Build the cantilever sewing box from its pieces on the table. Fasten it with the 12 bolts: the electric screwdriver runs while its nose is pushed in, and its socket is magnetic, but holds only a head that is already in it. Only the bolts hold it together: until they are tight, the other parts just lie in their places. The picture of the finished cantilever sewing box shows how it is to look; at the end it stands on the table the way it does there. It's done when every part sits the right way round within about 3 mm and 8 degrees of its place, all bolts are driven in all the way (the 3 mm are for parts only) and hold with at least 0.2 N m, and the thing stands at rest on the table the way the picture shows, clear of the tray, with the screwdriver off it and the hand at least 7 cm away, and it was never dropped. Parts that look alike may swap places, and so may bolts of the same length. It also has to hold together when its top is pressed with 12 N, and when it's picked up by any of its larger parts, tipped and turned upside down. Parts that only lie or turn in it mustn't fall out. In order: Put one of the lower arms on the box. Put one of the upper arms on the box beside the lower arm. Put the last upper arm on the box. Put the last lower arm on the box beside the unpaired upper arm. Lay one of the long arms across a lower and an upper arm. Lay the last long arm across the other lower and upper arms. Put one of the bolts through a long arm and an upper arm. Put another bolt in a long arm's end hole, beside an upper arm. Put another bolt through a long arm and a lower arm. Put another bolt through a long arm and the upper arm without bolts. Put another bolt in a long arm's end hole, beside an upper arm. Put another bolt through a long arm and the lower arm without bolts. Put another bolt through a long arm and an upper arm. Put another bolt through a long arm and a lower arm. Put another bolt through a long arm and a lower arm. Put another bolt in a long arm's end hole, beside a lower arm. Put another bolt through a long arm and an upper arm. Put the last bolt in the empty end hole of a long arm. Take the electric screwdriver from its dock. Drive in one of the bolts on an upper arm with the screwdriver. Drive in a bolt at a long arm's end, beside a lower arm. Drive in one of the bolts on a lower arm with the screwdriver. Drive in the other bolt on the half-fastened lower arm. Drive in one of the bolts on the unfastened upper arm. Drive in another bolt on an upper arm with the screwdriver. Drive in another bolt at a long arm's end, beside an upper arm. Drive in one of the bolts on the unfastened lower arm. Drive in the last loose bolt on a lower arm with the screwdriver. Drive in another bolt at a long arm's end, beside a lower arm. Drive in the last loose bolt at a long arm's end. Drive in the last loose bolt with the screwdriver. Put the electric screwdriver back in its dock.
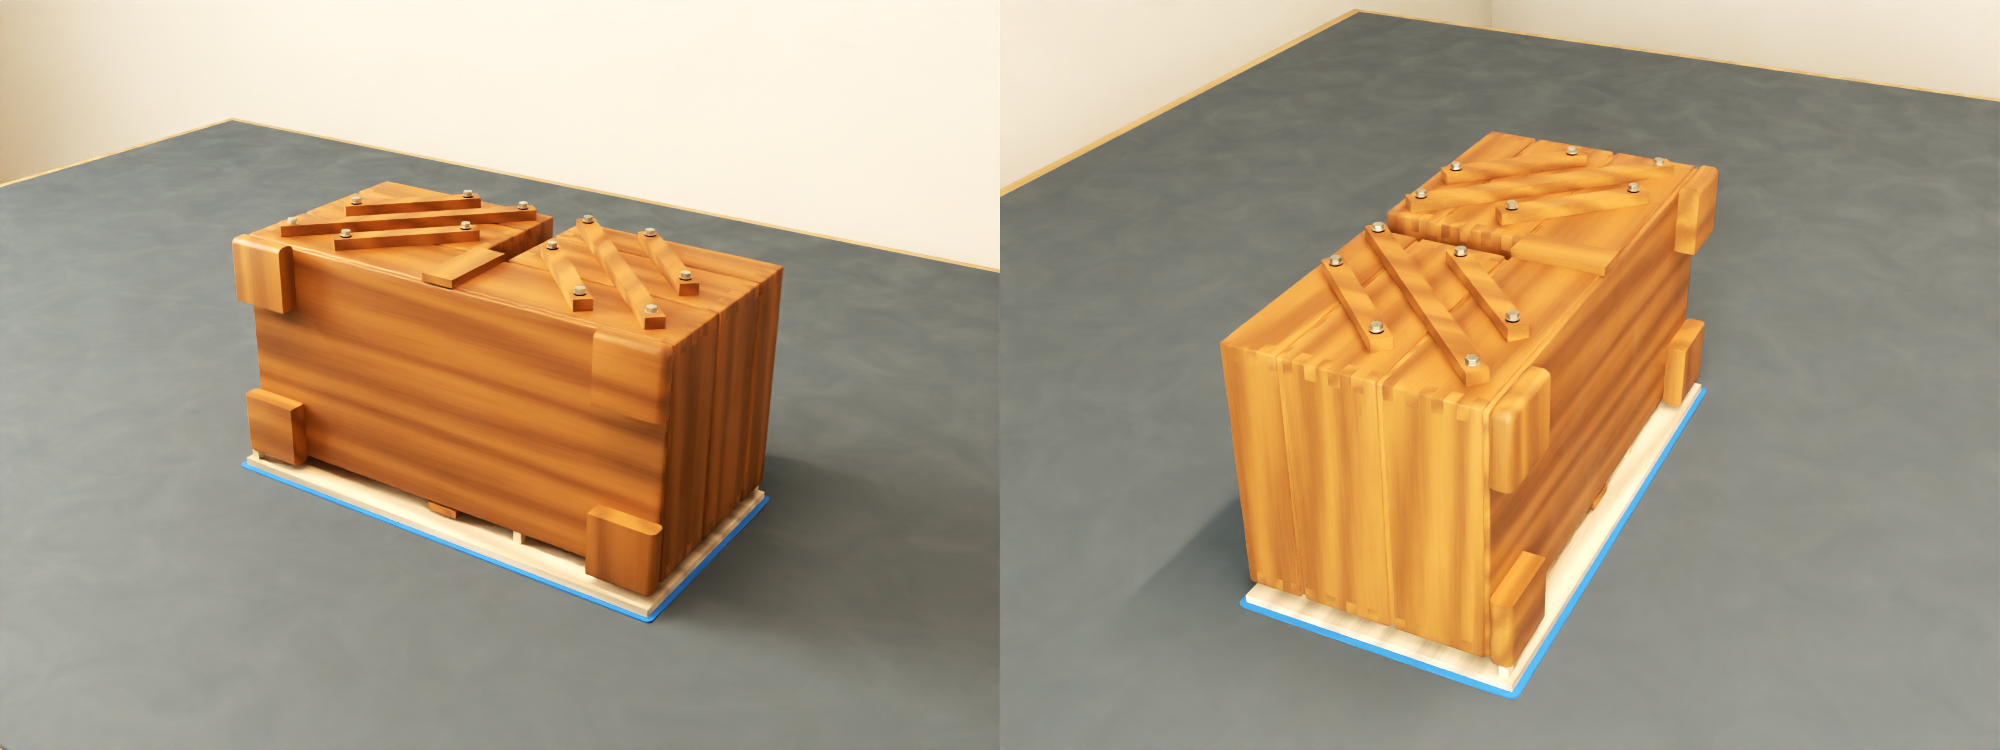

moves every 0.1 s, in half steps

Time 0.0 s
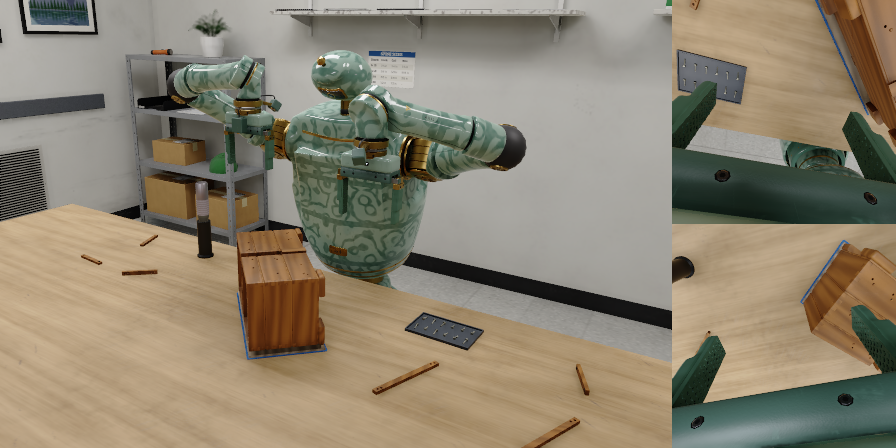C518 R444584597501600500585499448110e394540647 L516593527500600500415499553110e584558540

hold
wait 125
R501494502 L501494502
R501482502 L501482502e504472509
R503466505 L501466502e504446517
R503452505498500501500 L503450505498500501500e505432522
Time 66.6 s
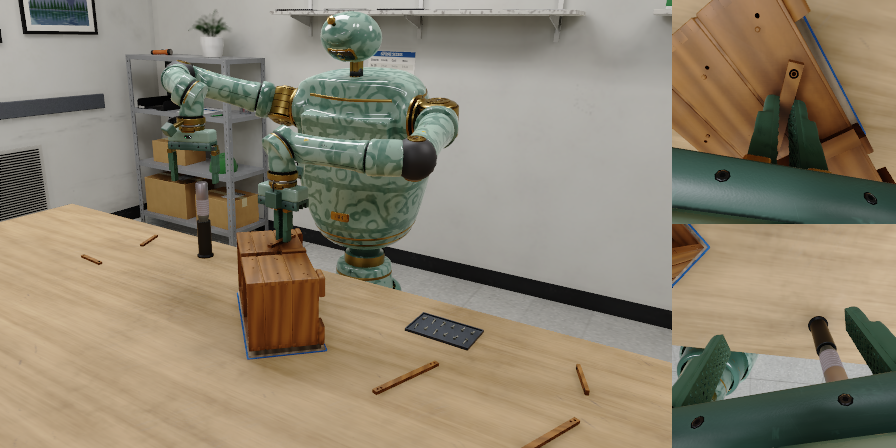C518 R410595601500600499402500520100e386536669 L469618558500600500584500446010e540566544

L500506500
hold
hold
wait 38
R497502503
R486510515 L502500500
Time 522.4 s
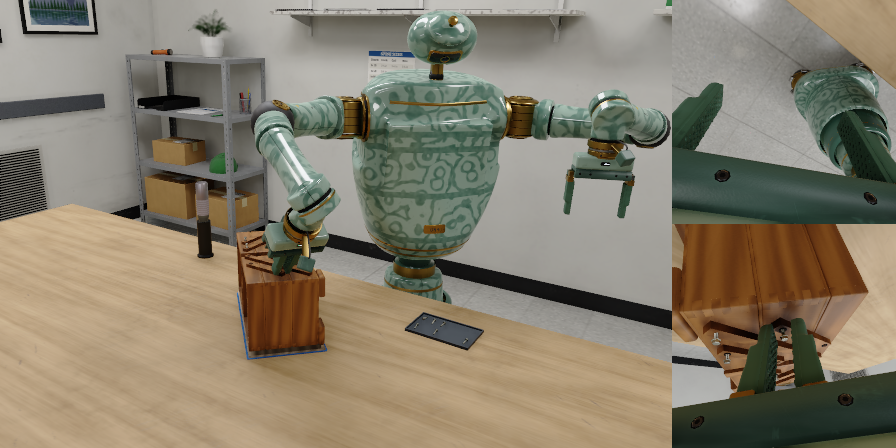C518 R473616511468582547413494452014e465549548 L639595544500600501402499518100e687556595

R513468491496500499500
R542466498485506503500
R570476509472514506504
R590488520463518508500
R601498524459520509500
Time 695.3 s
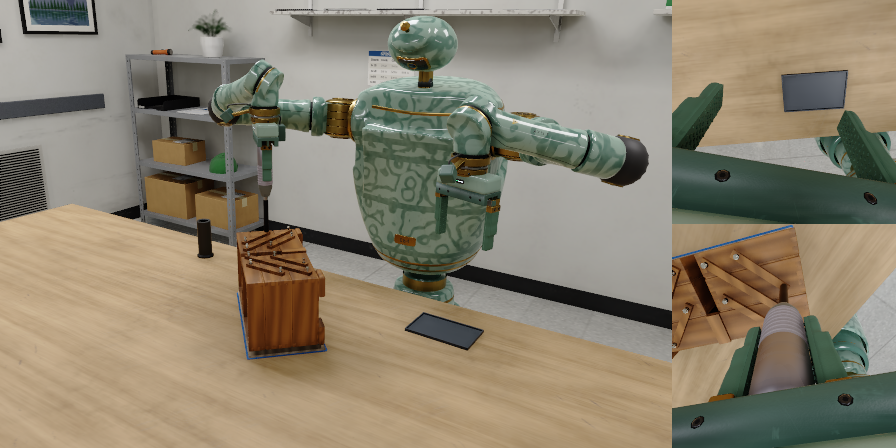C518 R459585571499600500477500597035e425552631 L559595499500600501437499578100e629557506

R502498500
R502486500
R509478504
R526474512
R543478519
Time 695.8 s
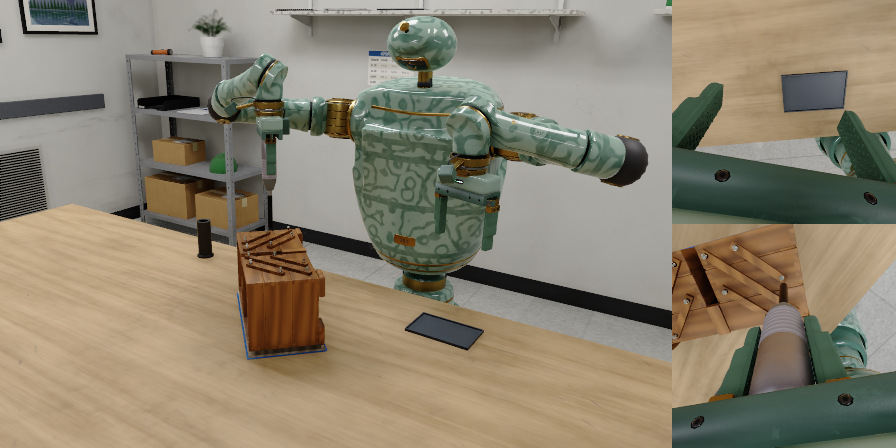C518 R462581572499600500477500597035e425551630 L559595499500600501437500578100e629557506

R552490523
R547498519
R536502515
R520504509
R510502502
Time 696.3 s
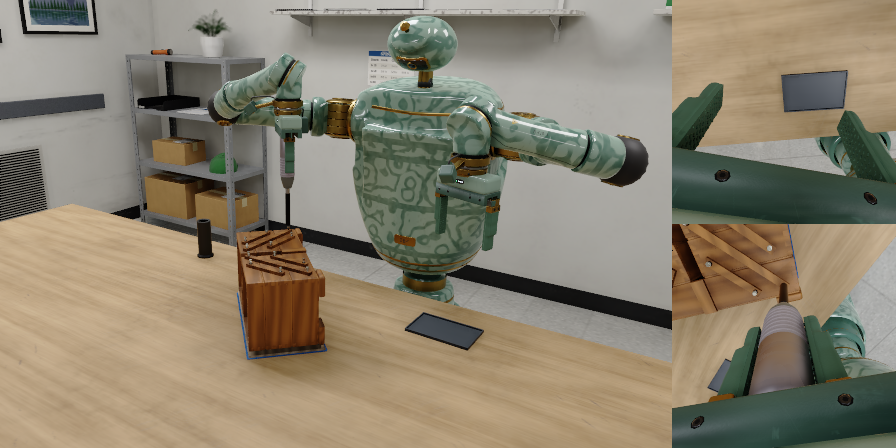C518 R471581576499600500477500597035e426551627 L559595499500600501437500578100e629557506

R502502499
R500502500
R500502502
R500502502
R502504500
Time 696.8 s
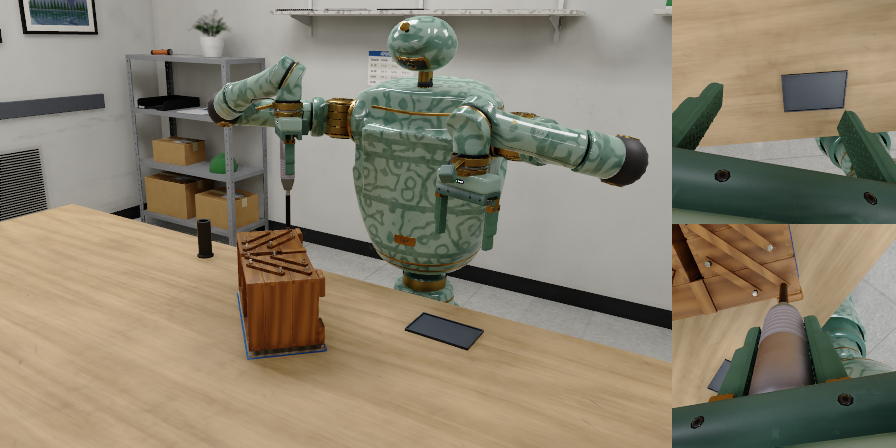C518 R471582576499600500477500597035e425552627 L559595499500600501437500578100e629557506

R502504500
R500506502
R500508502
R500508502
hold
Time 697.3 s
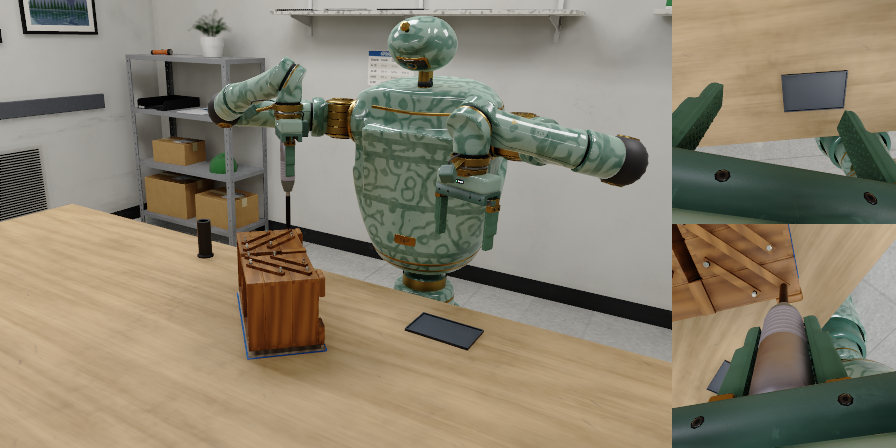C518 R471583576499600500477500597035e425553627 L559595499500600501437500578100e629557506

hold
hold
hold
hold
R500504500
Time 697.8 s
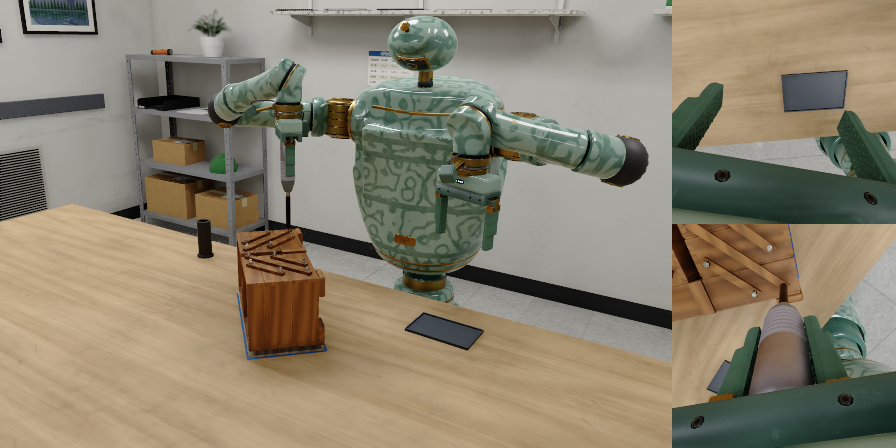C518 R471583576499600500477500597035e425553627 L559595499500600501437499578100e629557506

hold
R500504502
hold
hold
hold
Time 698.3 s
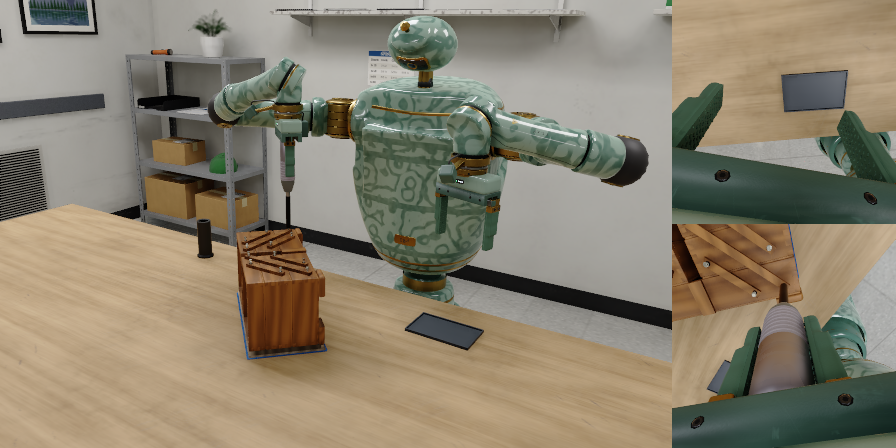C518 R471583576499600500477500597035e425553627 L559595499500600501437499578100e629557506

R502504500
R502506500
hold
hold
R500506502
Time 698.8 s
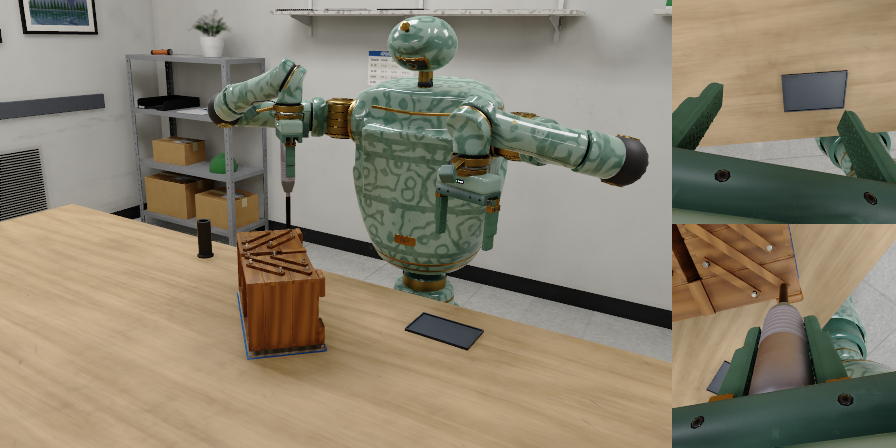C518 R472584576499600500477500597035e425553627 L559595499500600501437500578100e629557506

hold
hold
R500506500
hold
hold
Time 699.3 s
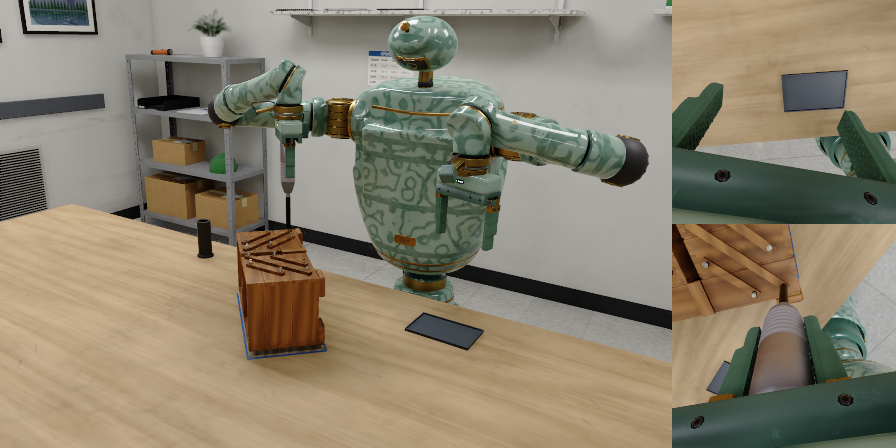C518 R472584576499600500477500597035e425553627 L559595499500600501437499578100e629557506

hold
R500506502
hold
hold
R500506500
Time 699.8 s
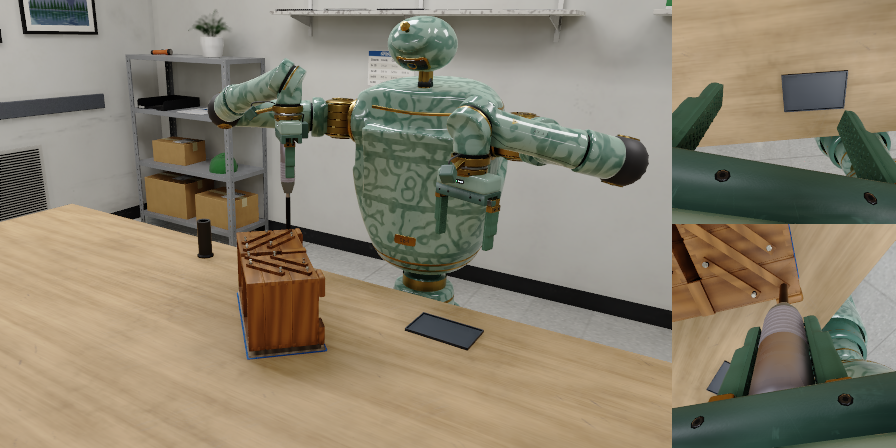C518 R471584576499600500477500597035e425553627 L559595499500600501437499578100e629557506

R500508500
hold
hold
hold
hold
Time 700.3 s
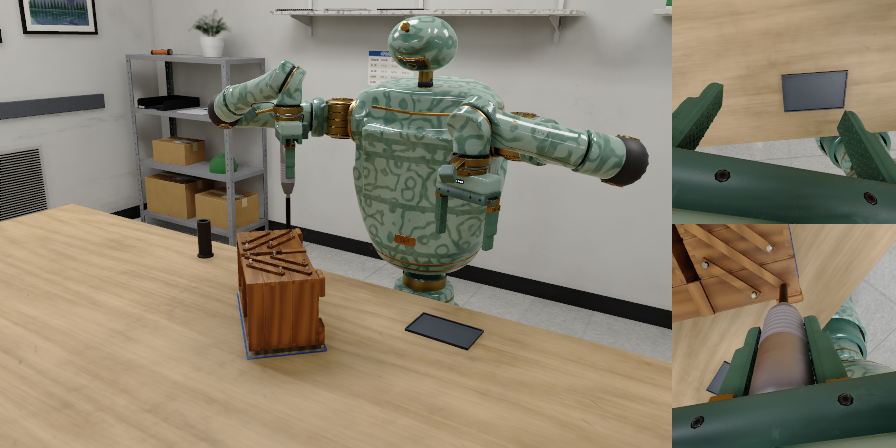C518 R471585576499600500477500597035e425553627 L559595499500600501437499578100e629557506

hold
Re499494504
hold
hold
R501506502
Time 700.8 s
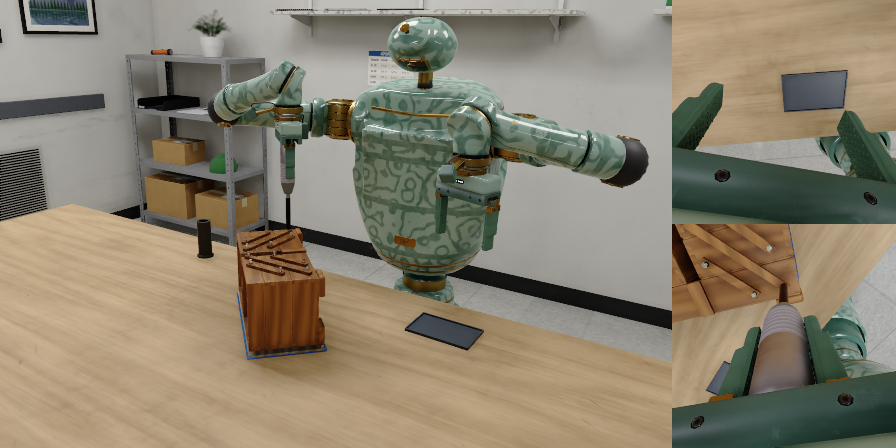C518 R471585576499600500477500597035e425552627 L559595499500600501437499578100e629557506

hold
hold
R500506500
hold
hold
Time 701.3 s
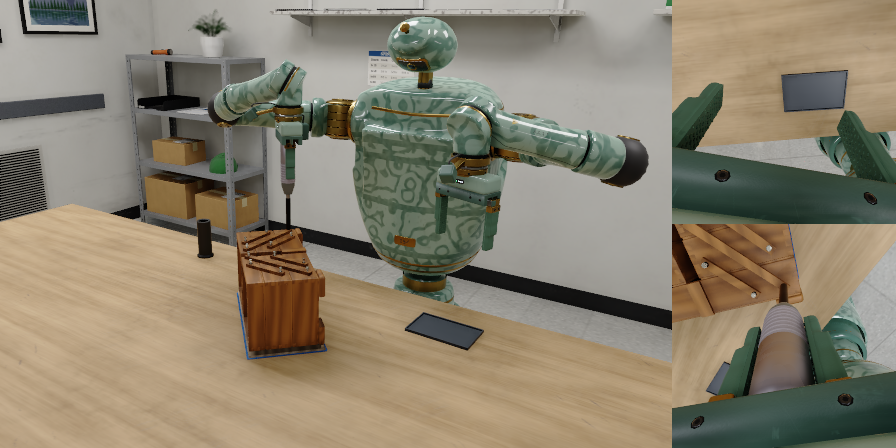C518 R472585576499600500477500597035e425552627 L559595499500600501437499578100e629557506

R500508502
hold
hold
hold
hold
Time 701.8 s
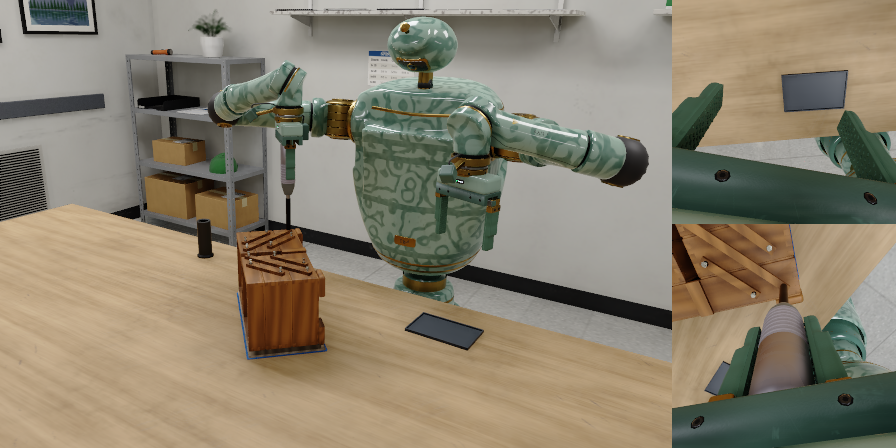C518 R472585576499600500476500597035e425553628 L559595499500600501437499578100e629557506

hold
hold
hold
R500508500
hold
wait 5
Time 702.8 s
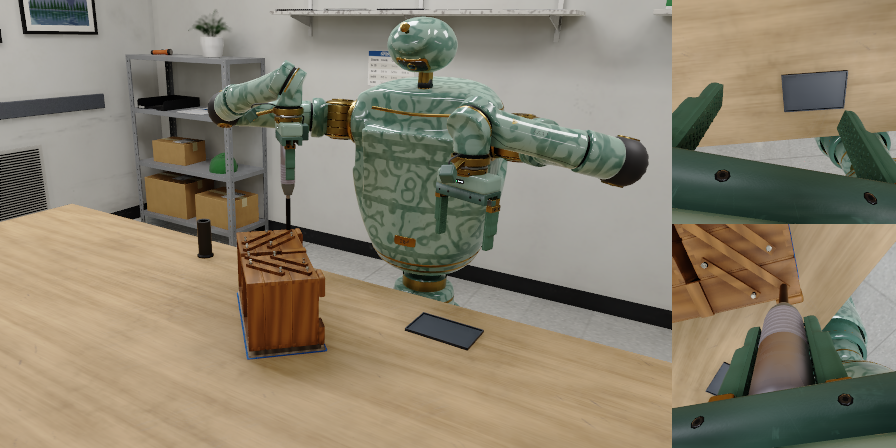C518 R472585576499600500477500597035e425553627 L559595499500600501437499578100e629557506

hold
hold
R500500502
R500488502
R501480496
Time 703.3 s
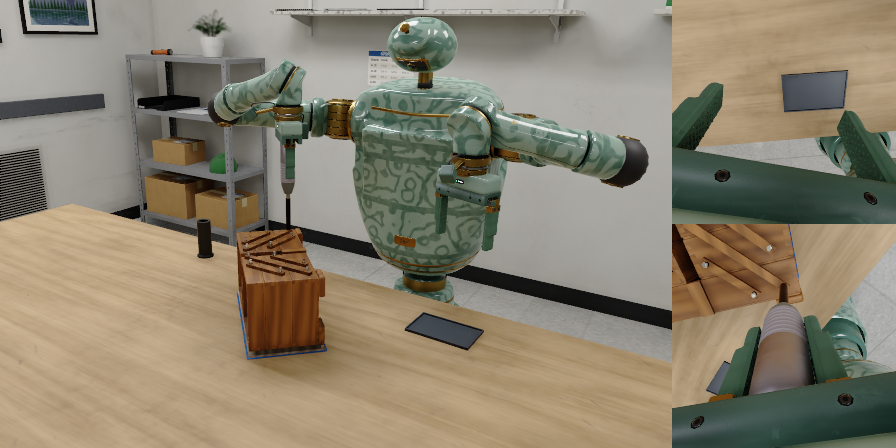C518 R471584576499600500477500597035e425552628 L559595499500600501437499578100e629557506

R505474487
R510474474
R514486460
R513496456
R509500463
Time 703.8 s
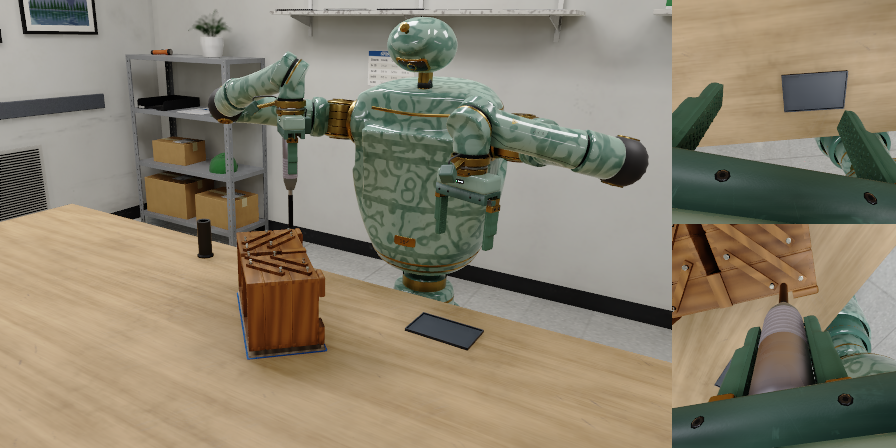C518 R474580568499600501477499597035e428549619 L559595499500600501437500578100e629557506

R505500479
R504500493
R502502500
R500502502
R500502502
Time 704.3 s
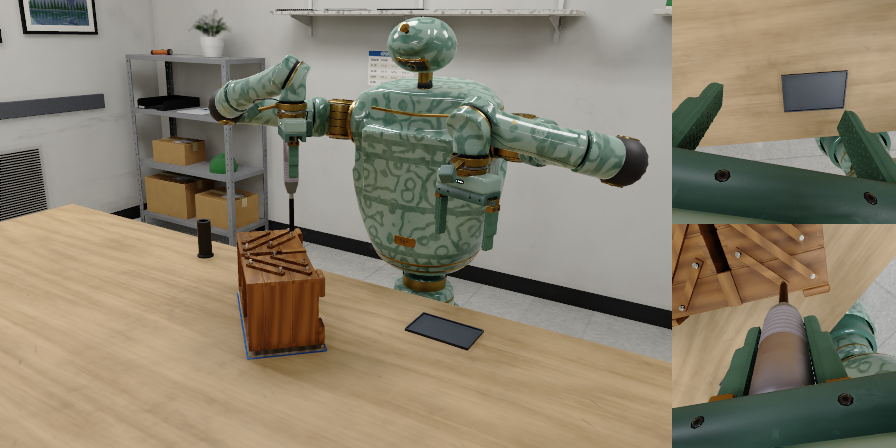C518 R474581565499600500477500597035e428549617 L559595499500600501437500578100e629557506

R500502502
R500504502
R500504502
R500504500
R500508500
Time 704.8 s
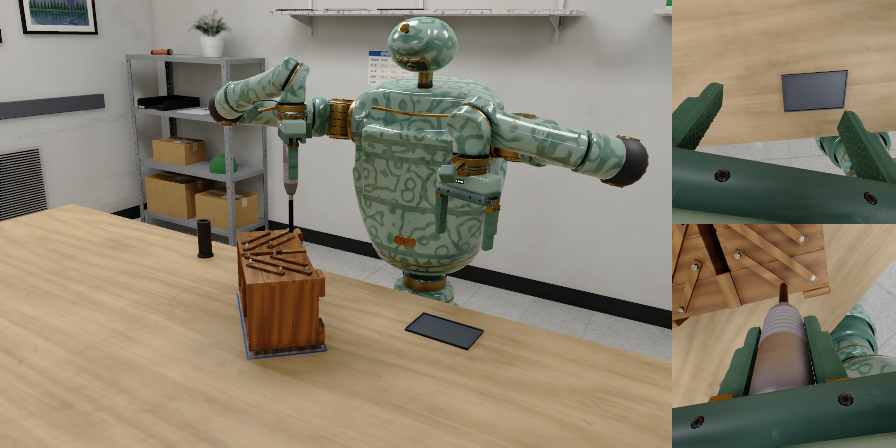C518 R474582565499600500477500597035e428550617 L559595499500600501437499578100e629557506

hold
hold
hold
hold
hold
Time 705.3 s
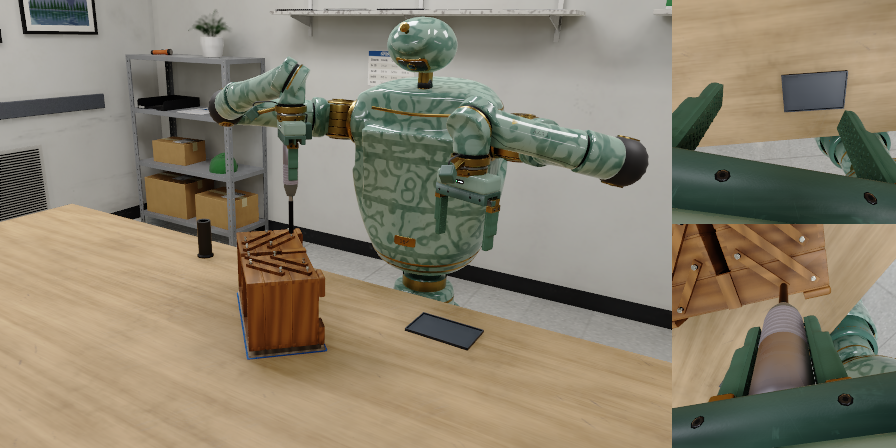C518 R474583565499600500477500597035e428550617 L559595499500600501437499578100e629557506

hold
R500506502
hold
hold
hold
R502506500
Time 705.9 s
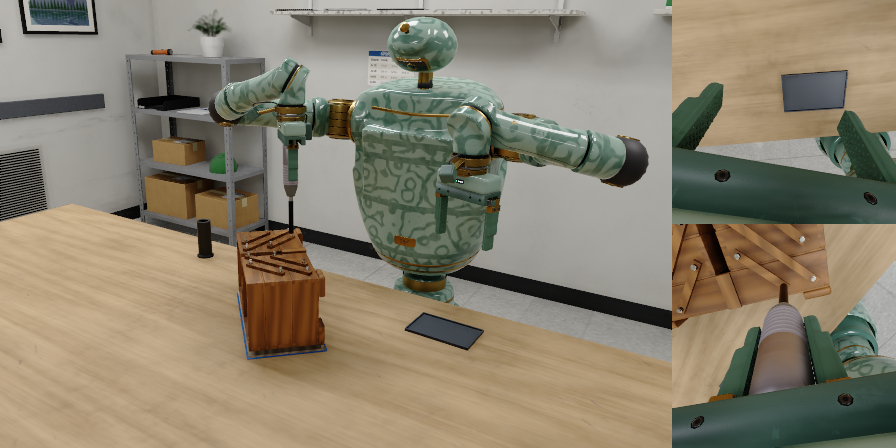C518 R474583565499600500477500597035e428550617 L559595499500600501437499578100e629557506

hold
R500506502
R500506502
hold
hold
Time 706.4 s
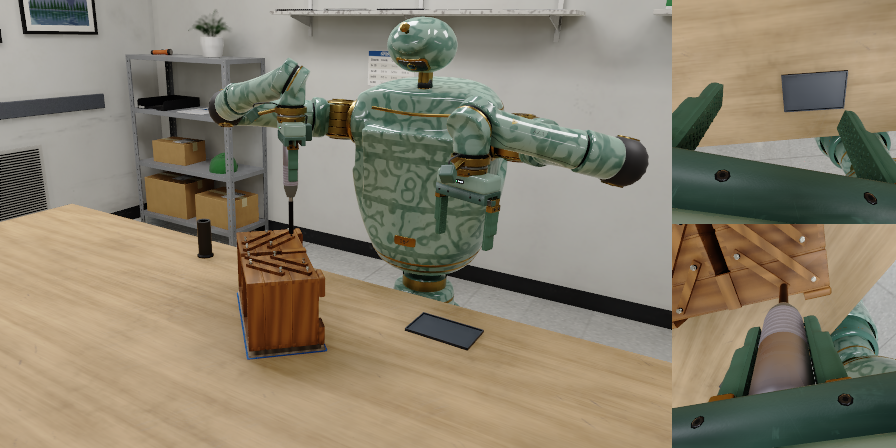C518 R474584565499600500477500597035e428551617 L559595499500600501437499578100e629557506

R500506500
hold
hold
R500506502
hold
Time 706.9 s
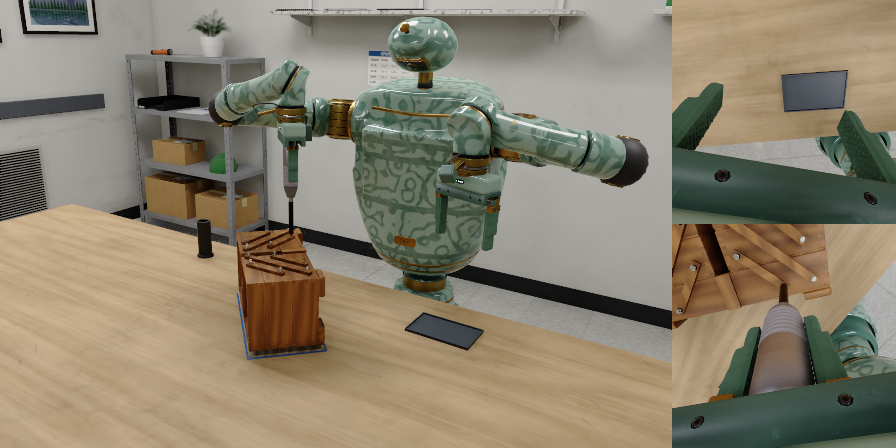C518 R474584565499600500477500597035e428551617 L559595499500600501437499578100e629557506

hold
R500506500
hold
hold
hold
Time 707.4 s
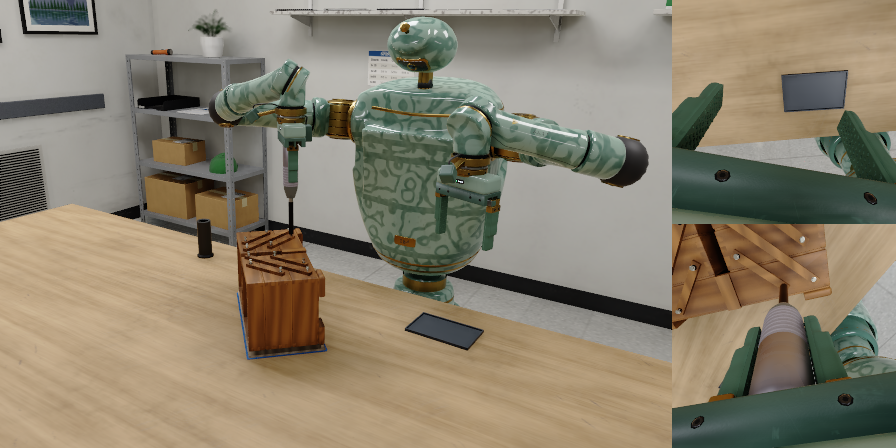C518 R474584565499600500477500597035e428551617 L559595499500600501437499578100e629557506

Re501488506
R501506502
R501506502
hold
hold
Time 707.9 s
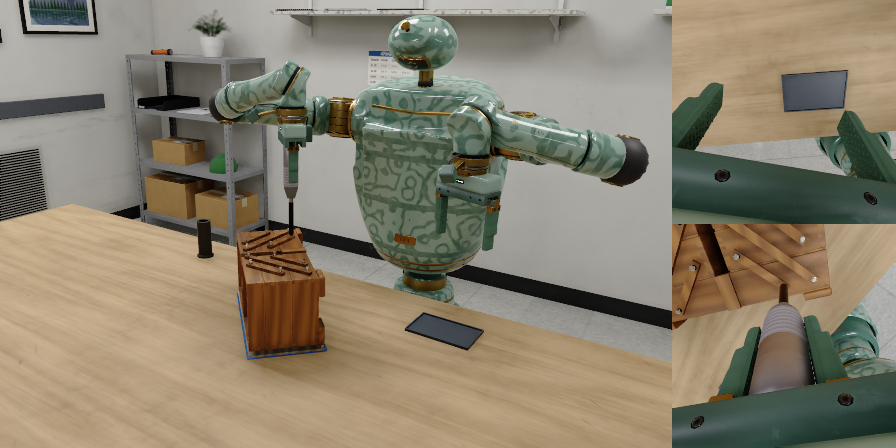C518 R474584565499600500477500597035e428549618 L559595499500600501437500578100e629557506

R500506500
hold
R500506502
hold
hold
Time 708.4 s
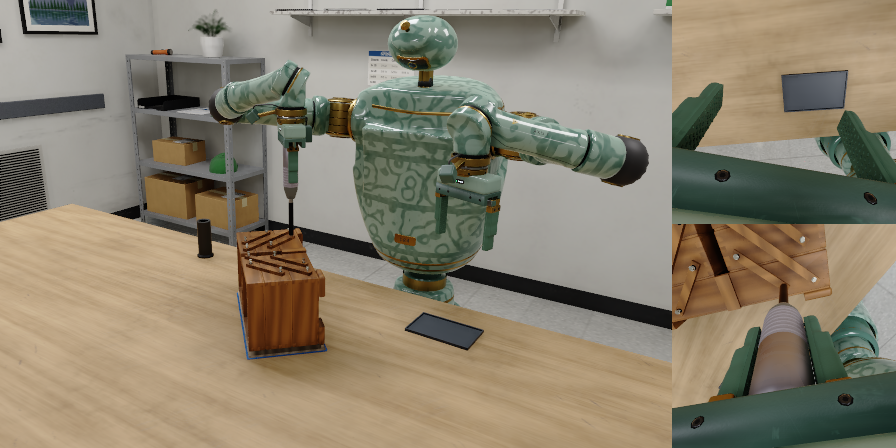C518 R474584565499600500477500597035e428549618 L559595499500600501437499578100e629557506

R500506500
hold
hold
R500506502
hold
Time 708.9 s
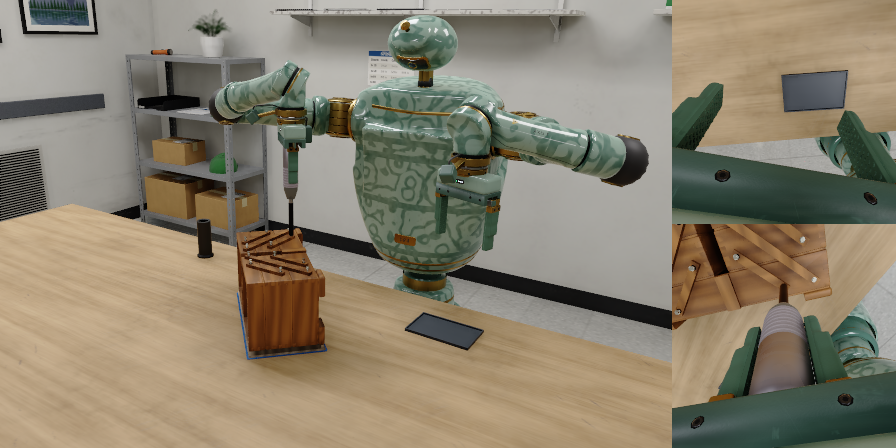C518 R474585565499600500477500597035e428549618 L559595499500600501437499578100e629557506

hold
hold
R500506500
hold
hold
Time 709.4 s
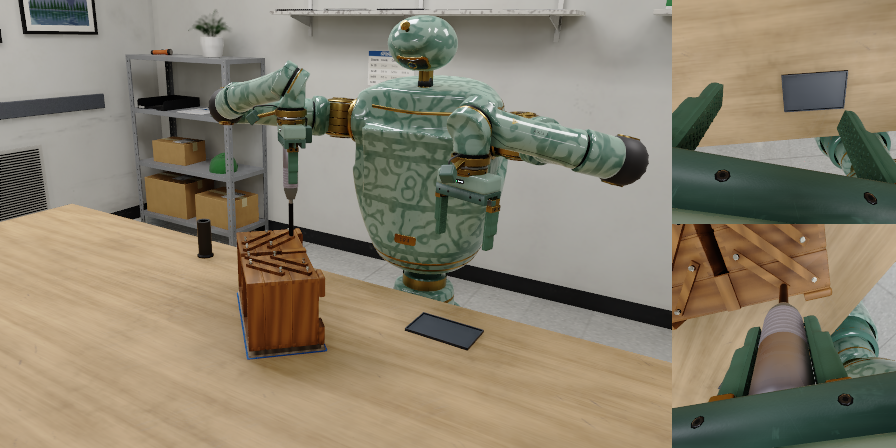C518 R474585565499600500477500597035e428550618 L559595499500600501437499578100e629557506

R500506502
hold
hold
hold
hold
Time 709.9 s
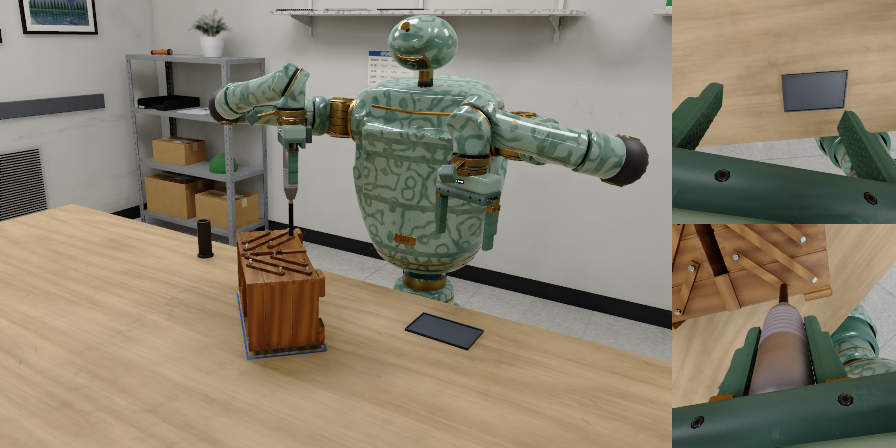C518 R474585565499600500477500597035e428550618 L559595499500600501437499578100e629557506

R500508502
hold
hold
hold
hold
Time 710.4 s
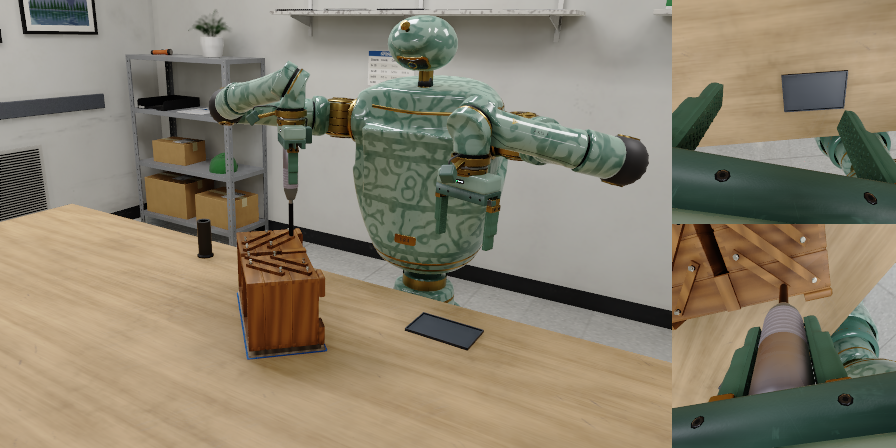C518 R474585565499600500477500597035e428550618 L559595499500600501437499578100e629557506

hold
hold
hold
hold
hold
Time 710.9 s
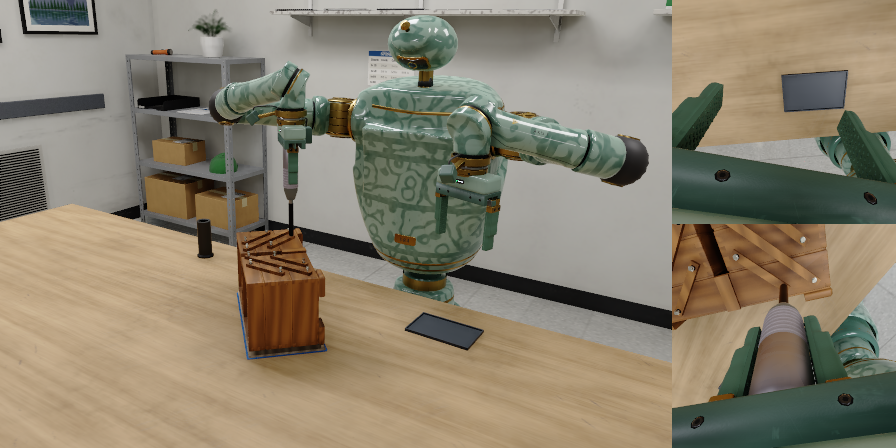C518 R474585565499600500477500597035e428550618 L559595499500600501437499578100e629557506

hold
hold
hold
hold
hold
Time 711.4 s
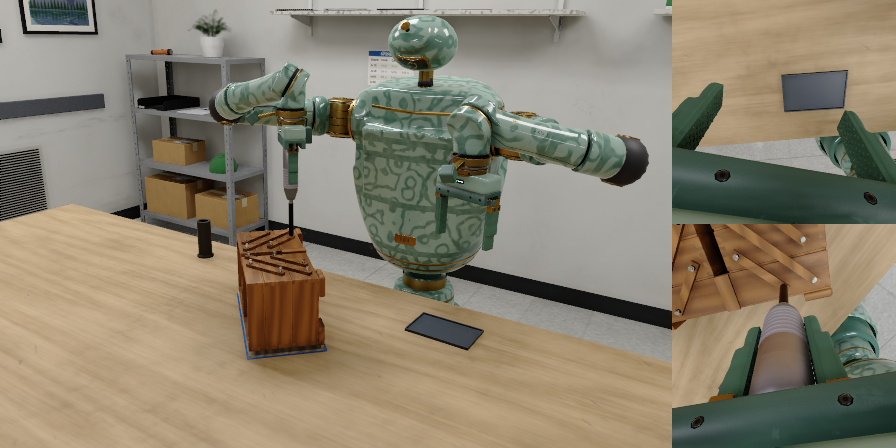C518 R474585565499600500477500597035e428550618 L559595499500600501437499578100e629557506

hold
hold
hold
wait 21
R500492502
R500476502
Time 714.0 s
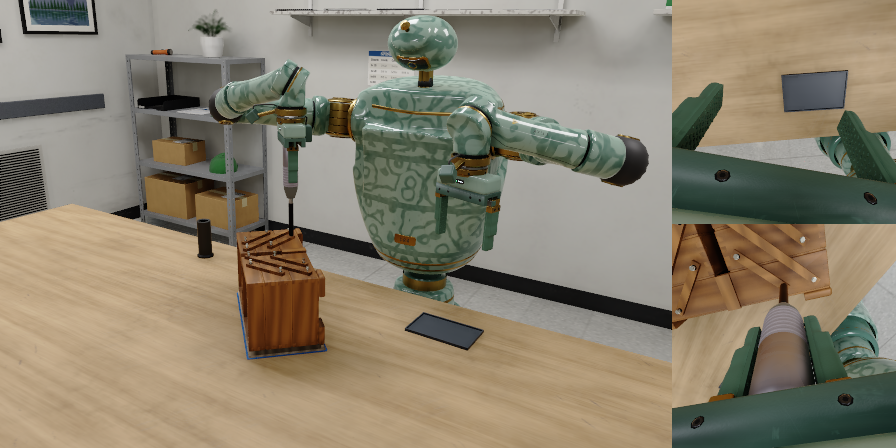C518 R474584565499600500477500597035e428549618 L559595499500600501437499578100e629557506

R489474485
R476472463
R466484446
R460492437
R466498446
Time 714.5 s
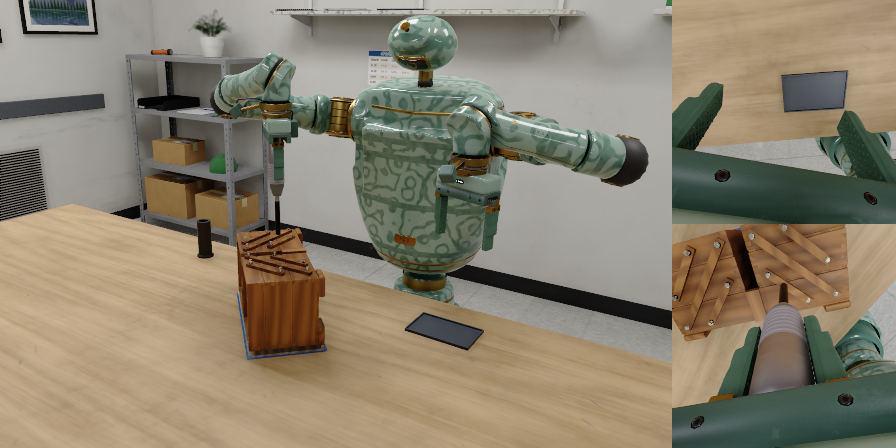C518 R466580553500600501477499597035e430545614 L559595499500600501437500578100e629557506

R476498461
R489500479
R496502493
R500504500
hold
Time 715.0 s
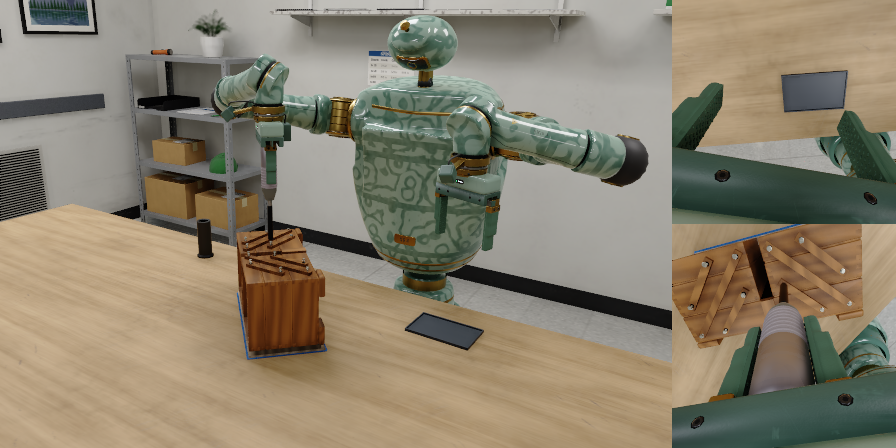C518 R464581549499600500477500597035e431545612 L559595499500600501437500578100e629557506

R501502502
R502504500
R502504500
R502504500
R501504502
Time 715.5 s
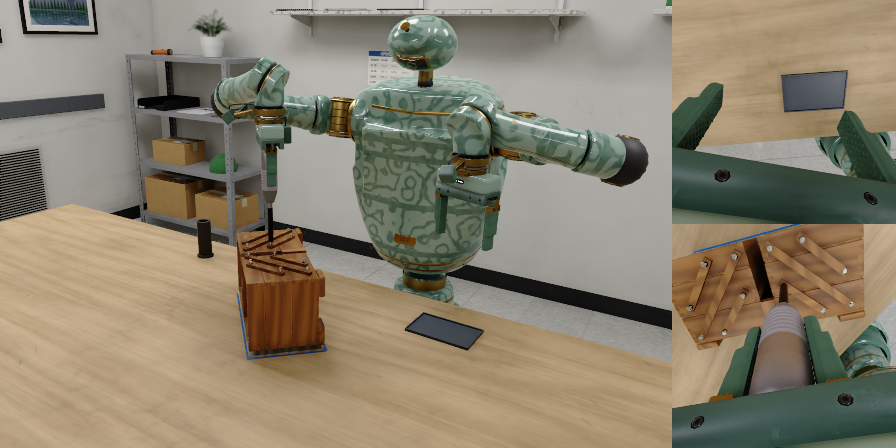C518 R464582549499600500477500597035e431546612 L559595499500600501437499578100e629557506

R501506502
hold
hold
hold
hold
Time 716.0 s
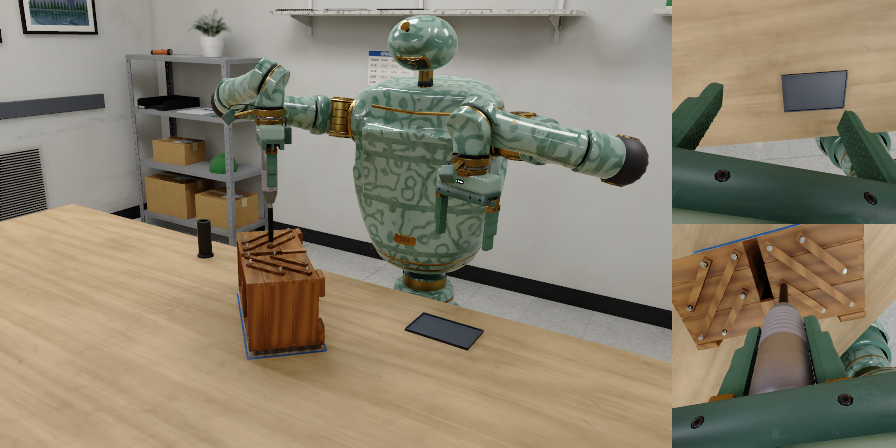C518 R464583549499600500477500597035e431546612 L559595499500600501437499578100e629557506

hold
hold
R500506502
hold
R500506502
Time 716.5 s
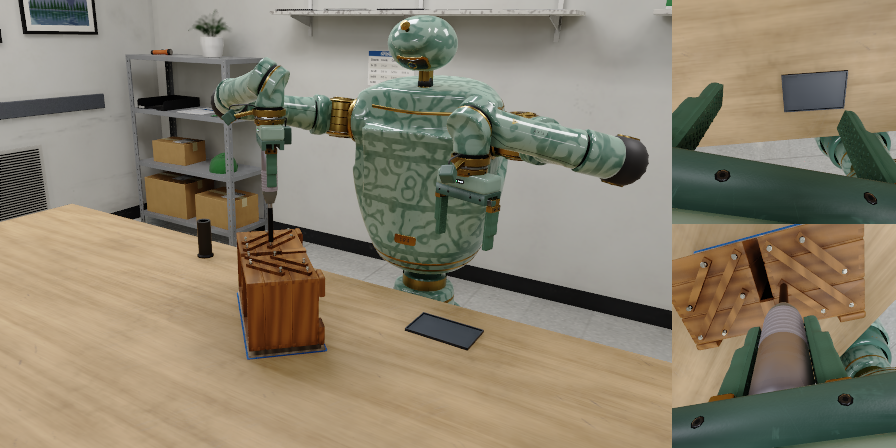C518 R464583549499600500477500597035e431546612 L559595499500600501437499578100e629557506

hold
hold
hold
hold
R501506502
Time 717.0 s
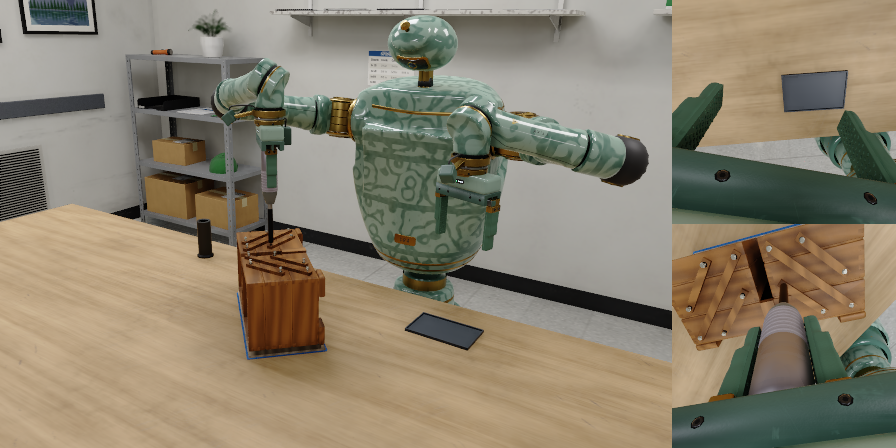C518 R464583549499600500477500597035e431546612 L559595499500600501437499578100e629557506

hold
R500506500
R500506500
hold
R500508502
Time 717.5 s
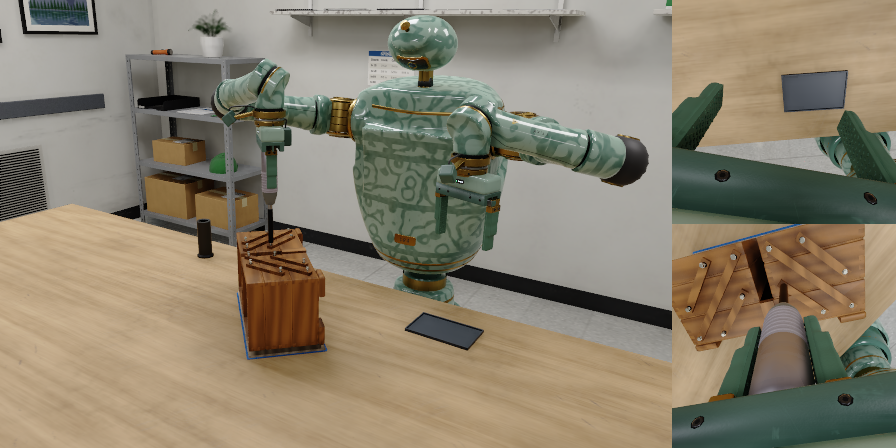C518 R464583549499600500477500597035e431546612 L559595499500600501437499578100e629557506

hold
hold
hold
hold
R501508502
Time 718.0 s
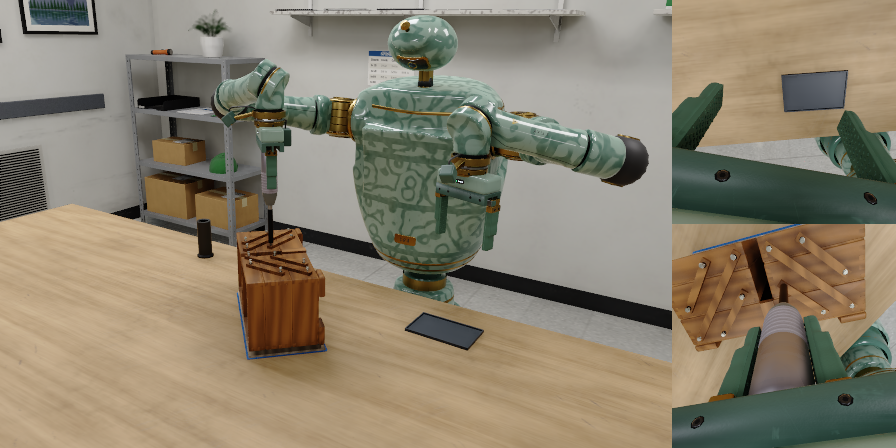C518 R464584549499600500477500597035e431547612 L559595499500600501437499578100e629557506

hold
hold
hold
R500506500
hold
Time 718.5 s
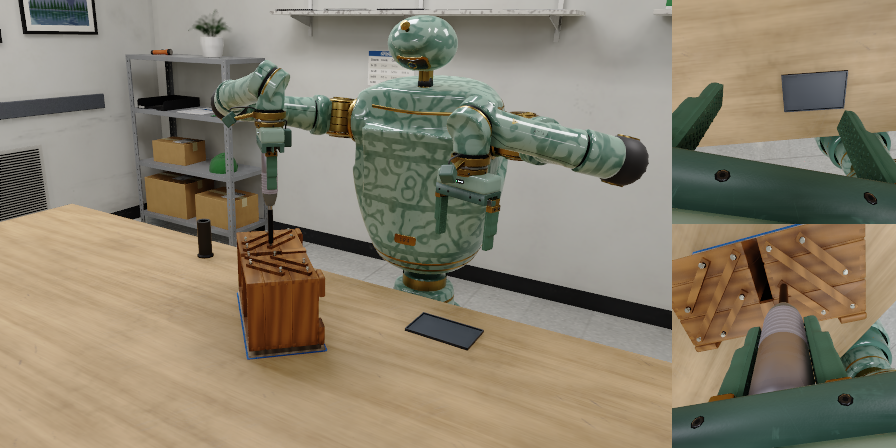C518 R464584549499600500477500597035e431547612 L559595499500600501437500578100e629557506

hold
hold
hold
hold
Re499490504
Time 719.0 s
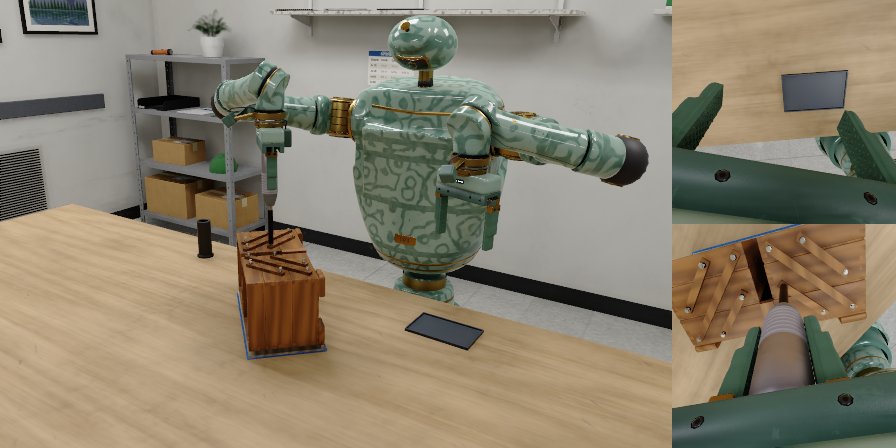C518 R464584549499600500477500597035e431547612 L559595499500600501437499578100e629557506

R500506502
R500506502
R501506502
hold
hold
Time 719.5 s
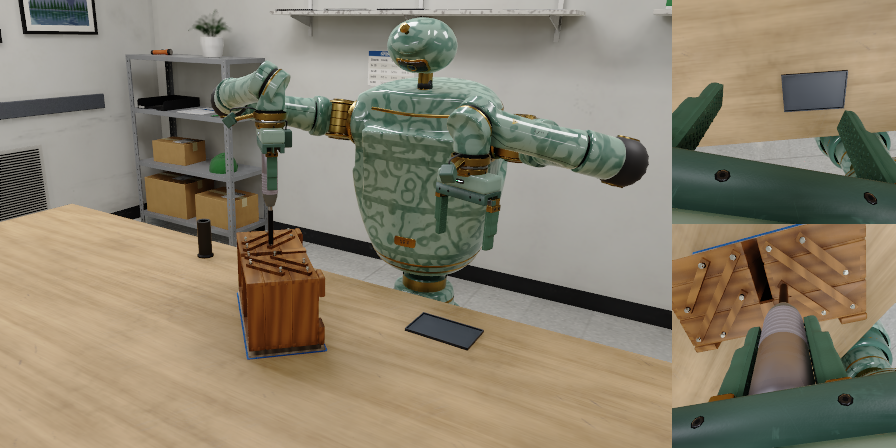C518 R464584549499600500477500597035e431545612 L559595499500600501437499578100e629557506

hold
R500506500
R500508502
hold
hold
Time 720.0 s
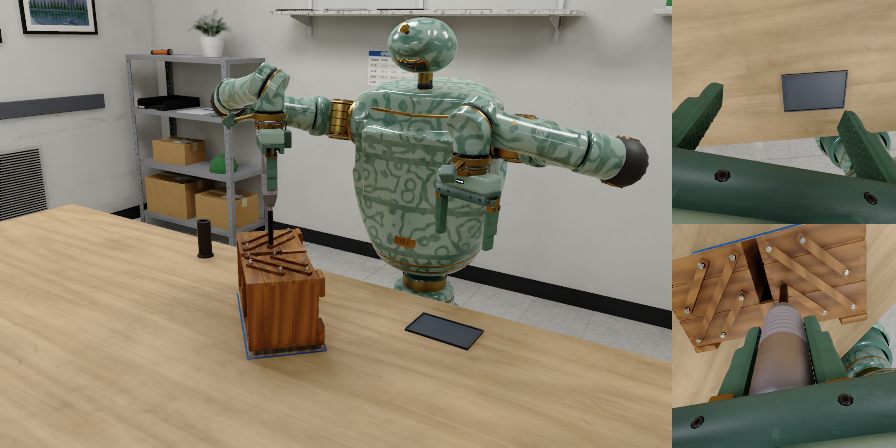C518 R464585549499600500477500597035e431545613 L559595499500600501437499578100e629557506

hold
hold
hold
R500508500
hold
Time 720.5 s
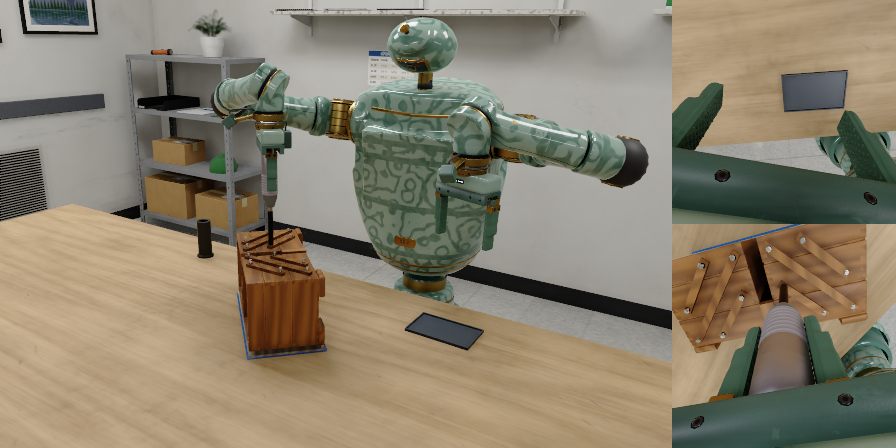C518 R464585549499600500477500597035e431546612 L559595499500600501437500578100e629557506

hold
hold
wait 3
R500508502
hold
hold
